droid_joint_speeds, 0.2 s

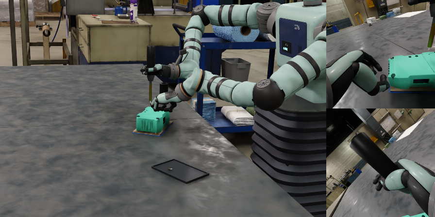R joints 78 68 -109 113 -16 -80 -109, 571 -222 217, 71 70 3, 70 -71 -7, 0, tips 14 55 94, 19 39 104, 4 33 102. L joints 60 21 -64 87 37 -59 104, 534 -100 93, 3 -52 -85, -99 8 -9, 5, tips 15 -27 90, 15 -52 92, 5 -37 62. Torso joints 247. Base. Camera 944 1467 566, -25 -93 -27, -97 25 3

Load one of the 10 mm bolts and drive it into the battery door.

[-0.10, -0.04, -0.03, -0.11, -0.13, -0.07, 0.02, 1.00, 0.000, 0.000, 0.000, 0.000, 0.000, 0.000, 0.000, 0.000, 0.000, 0.24, -0.41, -0.17, -0.92, 0.11, 0.99, -0.68, 0.94, 0.000, 0.000, 0.000, 0.000, 0.000, 0.000, 0.000, 0.000, 0.000, 0.000, 0.000, 0.000, 0.00]
